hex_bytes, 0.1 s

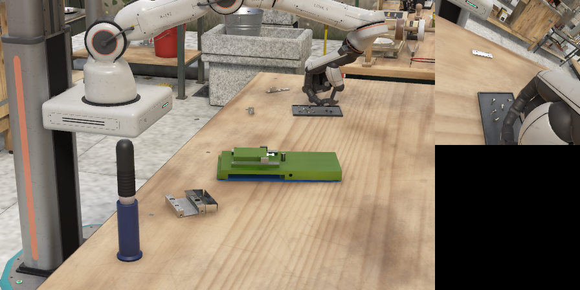R 313 633 2084, 0 100 0, -74 0 67, 0, tips 25 57 154, 27 74 156, 9 64 89, -14 61 79, -31 59 72. Base. Camera 1415, 0 34 94, 100 0 0

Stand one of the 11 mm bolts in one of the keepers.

8487CB77D7FE7E385EFFF800800800800800800800800800800800800800800800800800800
